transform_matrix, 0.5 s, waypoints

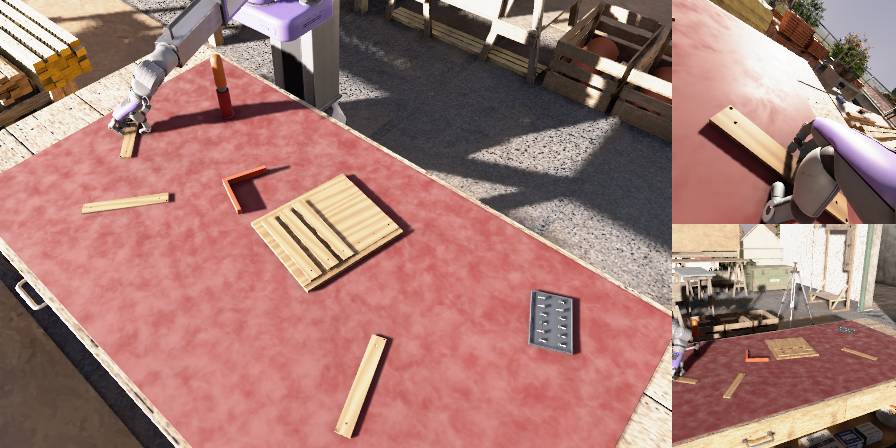R 818 177 -2, -2 2 -100, 71 -70 -3, 24, tips 16 18 106, 16 78 105, 6 36 87, -9 32 78, -19 32 71. Base. Camera 1377 1483 1092, -48 -41 -77, -64 77 0
matrix: 0.699 0.715 -0.020 0.818 0.715 -0.699 0.021 0.177 0.001 -0.029 -1.000 -0.002; gripper: 0.024; thumb: 0.016 0.018 0.106; index: 0.016 0.078 0.105; middle: 0.006 0.036 0.087; ring: -0.009 0.032 0.078; little: -0.019 0.032 0.071
base: 0.000 0.000 0.000

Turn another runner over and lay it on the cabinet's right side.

matrix: 0.699 0.715 -0.020 0.817 0.715 -0.699 0.020 0.177 0.001 -0.029 -1.000 -0.003; gripper: 0.009; thumb: 0.017 0.030 0.104; index: 0.018 0.066 0.102; middle: 0.006 0.034 0.083; ring: -0.009 0.031 0.074; little: -0.017 0.031 0.068
